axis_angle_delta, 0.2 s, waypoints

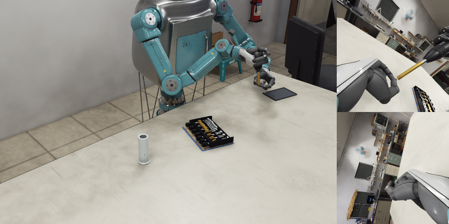R 570 39 316, 73 63 27, 68 -61 -42, 0, tips 36 63 103, 19 34 72, 5 34 71. L 494 86 125, 7 -97 -24, -99 -10 11, 0, tips 19 -41 105, 19 -53 107, 7 -45 62. Base. Camera 1350 -1232 823, -65 58 -48, 67 75 0

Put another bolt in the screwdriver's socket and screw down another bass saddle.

right position: 0.0 0.0 0.1; rotation: -0.35 0.93 -0.05 0.3; thumb: -0.2 0.3 -0.1; index: 0.2 1.0 -1.6; middle: 0.0 1.1 -1.4
left position: 0.0 0.0 0.3; rotation: -0.79 -0.57 -0.21 4.7; thumb: 0.0 -0.7 -0.5; index: 0.1 0.6 -0.3; middle: 0.0 0.1 0.1
